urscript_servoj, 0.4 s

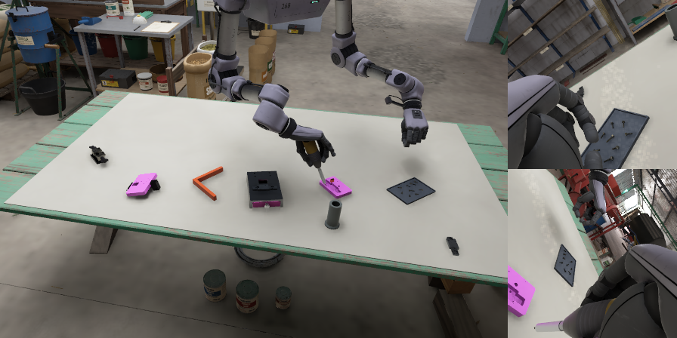R joints -18 2 121 49 -70 -84, 375 -137 180, 43 17 -89, 21 94 28, 25, tips 15 21 124, 22 62 125, 5 60 125, -11 55 122, -36 83 110. L joints -10 17 103 50 -53 -43, 430 260 121, 16 -16 -97, -78 58 -22, 1, tips 16 -34 108, 22 -58 110, 5 -43 74, -11 -40 66, -27 -38 59. Torso joints 605. Base. Camera 1059 -861 827, -67 47 -58, 56 83 1
servoj([-0.3115, 0.0319, 2.1182, 0.8544, -1.2196, -1.4678]) # right
rq_move(188) # right
set_thumb([0.015, 0.021, 0.124]) # right
set_index([0.022, 0.062, 0.125]) # right
set_middle([0.005, 0.060, 0.125]) # right
set_ring([-0.011, 0.055, 0.122]) # right
set_little([-0.036, 0.083, 0.110]) # right
servoj([-0.1769, 0.2949, 1.7967, 0.8663, -0.9234, -0.7515]) # left
rq_move(252) # left
set_thumb([0.016, -0.034, 0.108]) # left
set_index([0.022, -0.058, 0.110]) # left
set_middle([0.005, -0.043, 0.074]) # left
set_ring([-0.011, -0.040, 0.066]) # left
set_little([-0.027, -0.038, 0.059]) # left
set_torso([0.605])
set_base([0.000, 0.000, 0.0000])

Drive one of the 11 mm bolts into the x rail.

servoj([-0.4367, 0.0873, 2.2807, 0.6488, -1.3519, -1.3372]) # right
rq_move(227) # right
set_thumb([0.020, 0.061, 0.109]) # right
set_index([0.020, 0.037, 0.114]) # right
set_middle([0.005, 0.048, 0.120]) # right
set_ring([-0.012, 0.055, 0.122]) # right
servoj([-0.1843, 0.3162, 1.8188, 0.8431, -0.9767, -0.7753]) # left
set_index([0.021, -0.058, 0.110]) # left
set_little([-0.027, -0.037, 0.059]) # left
set_base([0.000, 0.000, 0.0002])
